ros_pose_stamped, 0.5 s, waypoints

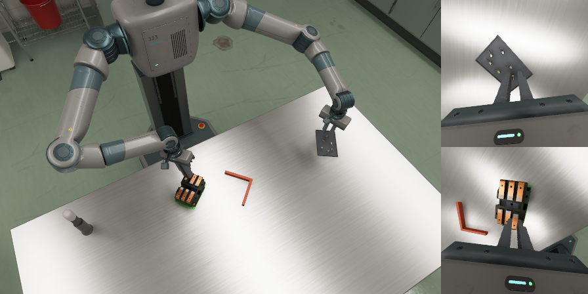R 497 -129 89, 17 15 -97, -77 -60 -23, 14. L 601 564 35, -2 3 -100, -93 -38 0, 19. Base. Camera 1089 -296 1293, -46 25 -85, 48 88 0
right_pose: {position: {x: 0.4968, y: -0.1287, z: 0.0889}, orientation: {x: -0.892, y: 0.436, z: -0.046, w: 0.106}}
right_gripper: {position: 0.0144}
left_pose: {position: {x: 0.6007, y: 0.5643, z: 0.0353}, orientation: {x: -0.829, y: 0.559, z: 0.017, w: 0.009}}
left_gripper: {position: 0.0186}
base: {forward: 0.0000, left: 0.0000, turn_left: 0.000}

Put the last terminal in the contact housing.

right_pose: {position: {x: 0.4973, y: -0.1292, z: 0.0772}, orientation: {x: -0.890, y: 0.441, z: -0.043, w: 0.109}}
right_gripper: {position: 0.0093}
left_pose: {position: {x: 0.6008, y: 0.5643, z: 0.0352}, orientation: {x: -0.829, y: 0.559, z: 0.017, w: 0.009}}
